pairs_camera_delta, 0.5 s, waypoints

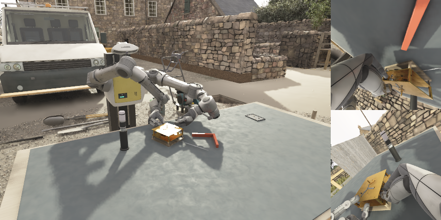R -17 98 1222, 62 58 -52, -75 26 -61, 0, tips 17 39 134, 18 54 135, 7 47 71, -11 46 63. L 60 85 1204, -87 25 -43, 25 -53 -81, 9, tips 16 -32 134, 16 -68 135, 7 -47 80, -11 -44 71. Base. Camera 549, -1 -94 -33

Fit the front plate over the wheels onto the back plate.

R: position x=+0 y=+0 z=+0 rotation rx=+0.1 ry=-0.2 rz=+0.5 grip=+6 thumb thumb_x=-1 thumb_y=-3 thumb_z=+0 index index_x=-2 index_y=+13 index_z=+0 middle middle_x=+0 middle_y=+0 middle_z=+8 ring ring_x=+0 ring_y=-2 ring_z=+7 | L: position x=+1 y=+0 z=+0 thumb thumb_x=+1 thumb_y=+0 thumb_z=+0 index index_x=-1 index_y=-1 index_z=+0 middle middle_x=+0 middle_y=-1 middle_z=-1 ring ring_x=+0 ring_y=+0 ring_z=+0 | base forward=+0 left=+1 turn_left=+0.0
